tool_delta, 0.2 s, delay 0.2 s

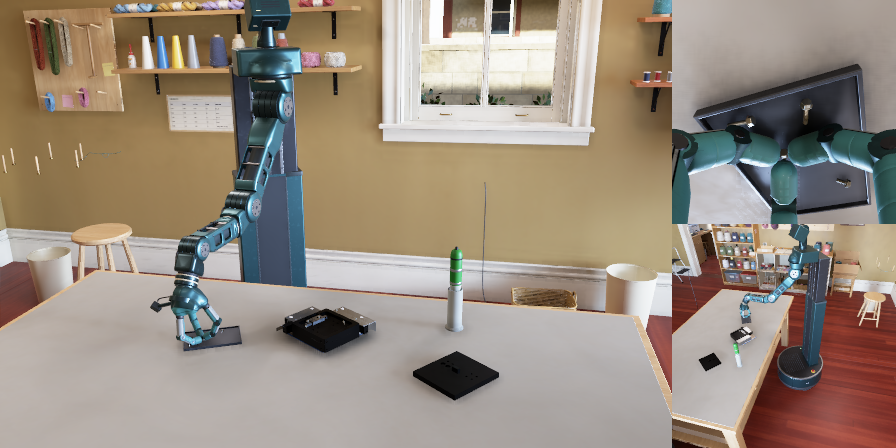R -368 784 1479, 24 97 -2, 57 -12 81, 8, tips 0 -12 136, 11 6 137, -10 6 136. Base. Camera 1548, -1 30 95, 100 3 0

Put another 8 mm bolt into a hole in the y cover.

R501499502500500500492t500505500i496498500m504498500 B500500500
